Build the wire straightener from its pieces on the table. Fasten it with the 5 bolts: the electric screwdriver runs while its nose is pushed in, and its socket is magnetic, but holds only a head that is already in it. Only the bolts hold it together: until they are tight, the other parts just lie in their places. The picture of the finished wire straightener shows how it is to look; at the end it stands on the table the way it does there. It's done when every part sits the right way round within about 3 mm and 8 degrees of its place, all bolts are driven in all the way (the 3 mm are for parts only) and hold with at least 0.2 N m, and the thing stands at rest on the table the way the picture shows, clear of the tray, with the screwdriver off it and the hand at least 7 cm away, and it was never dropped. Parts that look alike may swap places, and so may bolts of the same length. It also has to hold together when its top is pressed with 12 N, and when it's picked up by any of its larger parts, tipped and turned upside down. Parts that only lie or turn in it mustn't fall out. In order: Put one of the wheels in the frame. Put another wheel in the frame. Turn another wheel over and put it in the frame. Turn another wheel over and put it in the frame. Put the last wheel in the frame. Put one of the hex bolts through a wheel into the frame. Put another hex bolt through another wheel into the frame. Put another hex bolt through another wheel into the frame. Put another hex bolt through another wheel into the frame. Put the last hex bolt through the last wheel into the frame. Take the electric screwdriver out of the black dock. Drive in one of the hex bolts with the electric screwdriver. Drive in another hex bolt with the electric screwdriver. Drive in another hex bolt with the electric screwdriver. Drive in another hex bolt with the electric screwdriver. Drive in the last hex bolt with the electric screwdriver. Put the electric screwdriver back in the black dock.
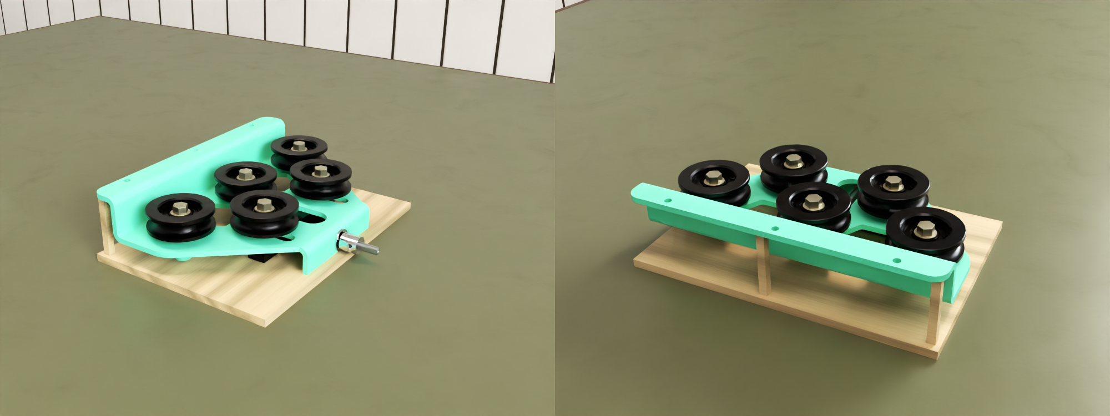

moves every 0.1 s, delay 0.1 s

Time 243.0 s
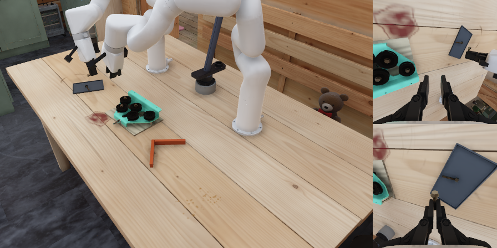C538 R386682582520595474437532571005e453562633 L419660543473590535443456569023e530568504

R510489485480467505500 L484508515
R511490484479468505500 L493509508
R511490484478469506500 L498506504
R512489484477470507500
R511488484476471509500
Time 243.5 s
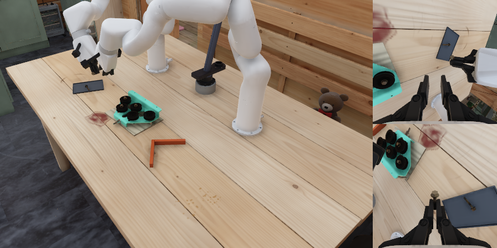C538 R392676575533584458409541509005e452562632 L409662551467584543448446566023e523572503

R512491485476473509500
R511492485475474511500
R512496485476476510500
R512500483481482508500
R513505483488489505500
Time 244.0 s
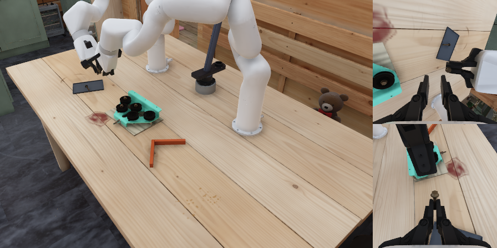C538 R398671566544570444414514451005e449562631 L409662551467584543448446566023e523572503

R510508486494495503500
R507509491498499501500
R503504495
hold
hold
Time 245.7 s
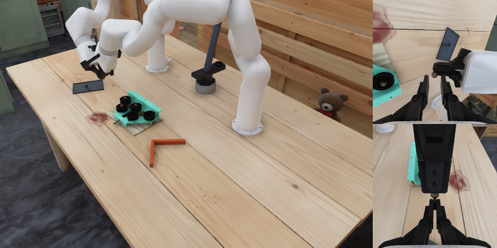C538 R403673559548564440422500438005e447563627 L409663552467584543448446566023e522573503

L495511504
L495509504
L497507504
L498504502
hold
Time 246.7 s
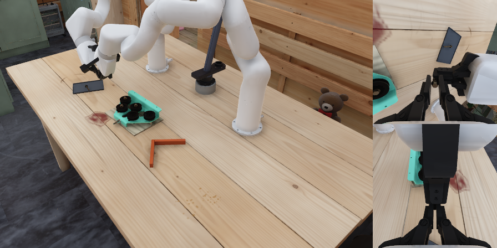C538 R403673559548564440422500438005e447563627 L407668554467584543448446566014e518575504

hold
hold
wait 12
R500500500500500500514
hold
hold
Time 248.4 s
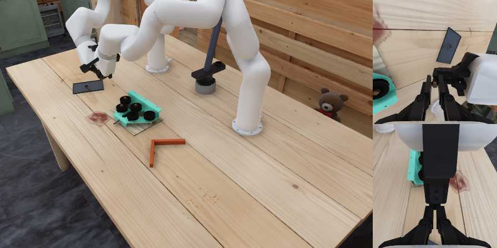C538 R403673559548564440422500438005e447563627 L407668554467584543448446566013e518576504

hold
hold
hold
hold
R498497503 L501496498
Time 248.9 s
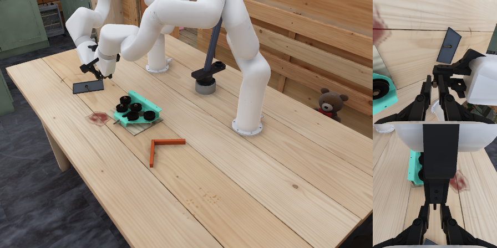C538 R403673559548564440422500438020e447563627 L407668554467584543448446566013e518576504

R495493506 L504492495499500500500
R488487513504501503500 L511490487495499498500
R482484521510501507496 L520492479491497496500
R470492527518502512500 L527496471487496495500
R463505529523503516500 L533503464485496495500
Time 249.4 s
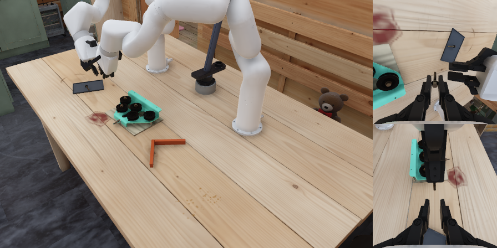C538 R400670563546568442421501438020e451562632 L410665550468586538446450568013e523572505

R460518528525504518500 L536507462484496494500
R458525526524504518500 L537507462484496494500
R468530520519503514500 L536506464484496494500
R477530513514502511500 L538508463483496495500
R487525508508501507500 L537508465483496495500
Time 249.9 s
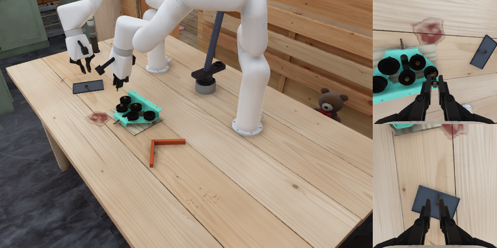C538 R379677578519595474417501444016e450562630 L429667530475596509437476574013e538565506

R496518502 L534510468484496495500
R499511500 L528513474487496496500
L521518480491497497500
L512518490495499498500
L504514496
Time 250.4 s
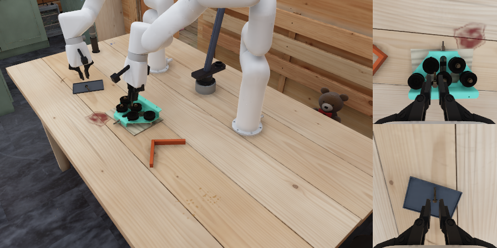C538 R376686580513597481416501445016e445563626 L444672515481597485431498573013e546563506

L500509500
L500504500
hold
hold
hold
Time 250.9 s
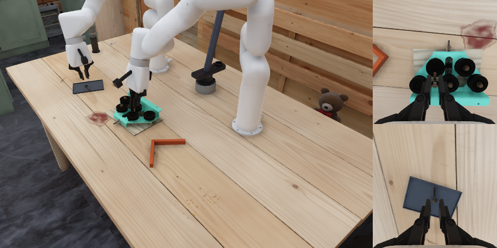C538 R376686580513597481416500445016e445563626 L446677513482597482431501572013e544564506

hold
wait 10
L499502499
L497504498
L496506497
L495507497
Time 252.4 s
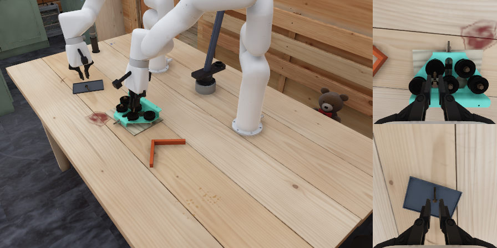C538 R376686580513597481416500445016e445563626 L445678513482597482431500572013e543564506

L497508497
L499507497
L499504499
hold
hold
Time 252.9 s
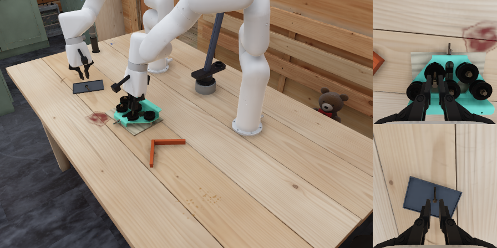C538 R376686580513597481416500445016e445563626 L444681512482597482431500572013e540565506

hold
hold
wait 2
L500501500
hold
hold
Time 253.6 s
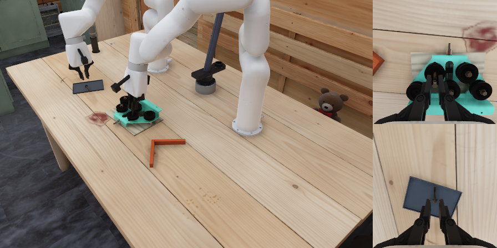C538 R376686580513597481416500445016e445563626 L444681512482597482431500572013e540565506

hold
hold
L501501500
L501501501
hold
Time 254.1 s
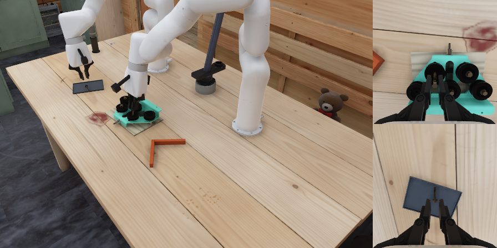C538 R376686580513597481416500445016e445563626 L444682512482597482431501572013e540565506

L500500501
L501500501
hold
L500501501501500499500
L499501499504500496500
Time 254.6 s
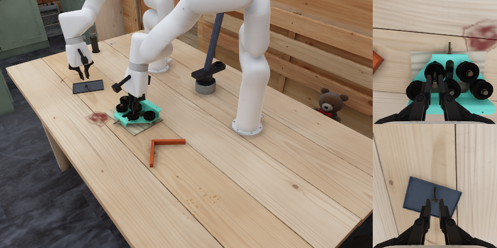C538 R376686580513597481416500445016e445563626 L444682512482597482431500572013e540565506

L497500497507500493500
L496499496508500492500
L496500497508500491500
L497502497509500491500
L496501496508500493500
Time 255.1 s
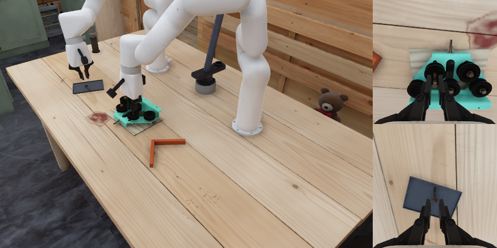C538 R376686580513597481416500445016e445563626 L443682511495600494431501572013e536566504

L498501498
hold
L500500501500500500500
hold
hold
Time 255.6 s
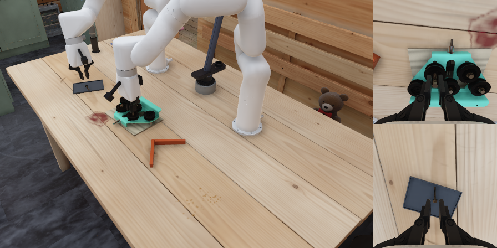C538 R376686580513597481416500445016e445563626 L442683510500600500431500572013e533567503

L500500500
Le499500496
hold
hold
hold
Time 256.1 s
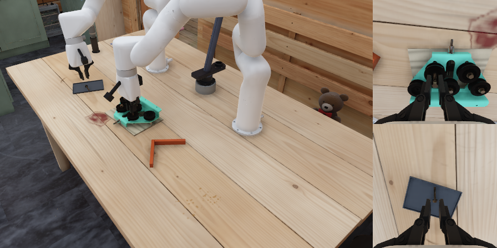C538 R376686580513597481416500445016e445563626 L442683510500600500431500572013e533567502

hold
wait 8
L500501500
L500503500
L500506499
L500507499
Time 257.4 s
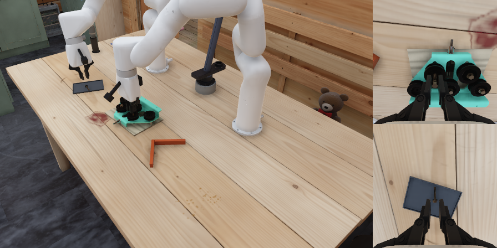C538 R376686580513597481416500445016e445563626 L442683510500600500431500572013e532567502

L500506500
L500505500
L500504500
L500503500
L500502500
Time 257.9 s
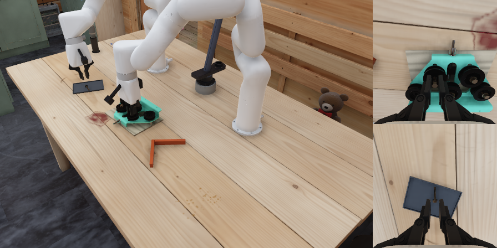C538 R376686580513597481416500445016e445563626 L442686510500600500431500572013e531568502

L501502500
hold
L500501500
L500501500
L500502500
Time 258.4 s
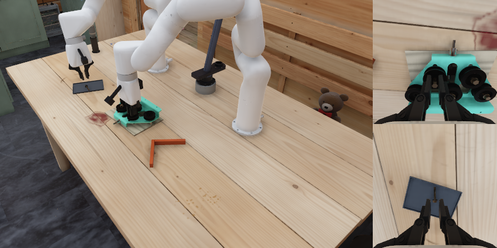C538 R376686580513597481416500445016e445563626 L442687510500600500431500572013e530568502

hold
hold
hold
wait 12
R501502498501500501500
R503506495503500502500
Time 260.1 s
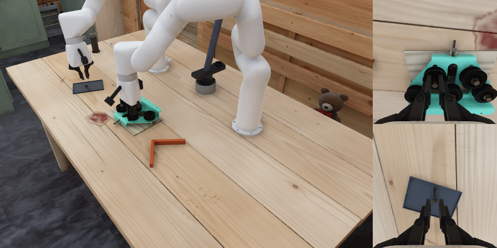C538 R376686580513597481416500445016e445563626 L442687510500600500431500572013e530568502

R506513492505500503500
R507520491506500504500
R507523492505500503500
R503520496
R499515500
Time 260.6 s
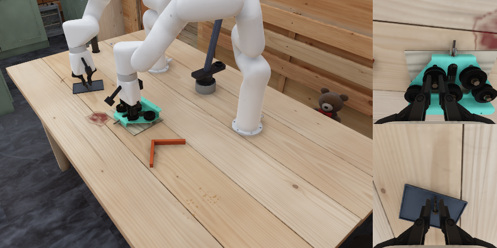C538 R379694576508599489416501445016e443564621 L442687510500600500431500572013e530568502

R499511500
R500506499
hold
hold
hold
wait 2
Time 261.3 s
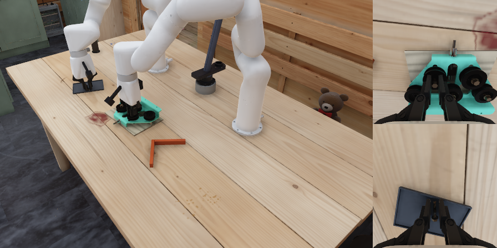C538 R378698576508599489416501445016e440566618 L442687510500600500431500572013e530568502

R500500500500500500484
hold
hold
hold
hold
hold
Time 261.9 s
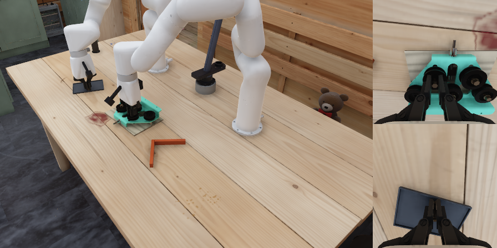C538 R378698576508599489416500445005e440566618 L442687510500600500431500572013e530568502

hold
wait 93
L500500500500500500514
L500500500500500500511
hold
hold
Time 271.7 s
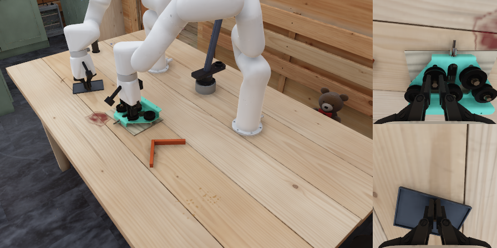C538 R378698576508599489416501445005e440566618 L442687510500600500431500572018e530568502

hold
R500496500
R501490500
R500485499499509498500
R501484499499521494500
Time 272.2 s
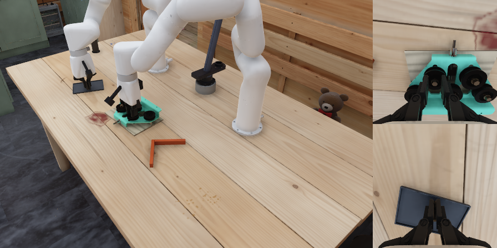C538 R379696576508599489416500446005e441565619 L442687510500600500431500572024e530568502

R501483499499531491500
R502483499499535490500
R503485498499535489500
R504486497499535488500
R505486497500535488500
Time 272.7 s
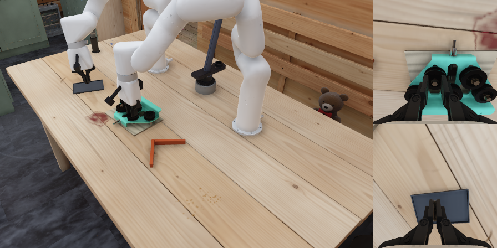C538 R380688575514597481401513494005e445563624 L442687510500600500431500572024e530568502

R506487497501535487500
R507488496502535486500
R508489495502534485500
R508488494503533485500 L500496500
R509489494503533484500 L500490500
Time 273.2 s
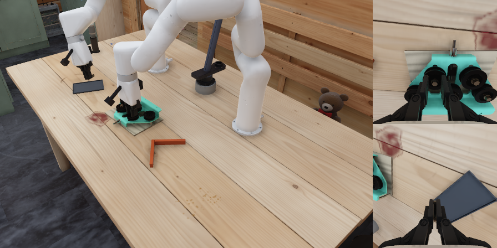C538 R383681573522593471423534554005e448562628 L442687510500600500431500572024e530568502

R511490494504533483500 L496479503502501502500
R512490494504533482500 L492469507506501504503
R512490493505532482500 L484465516509502507503
R511491493506532482500 L477467526512502509503
R512491492506532481500 L472473536513503510495
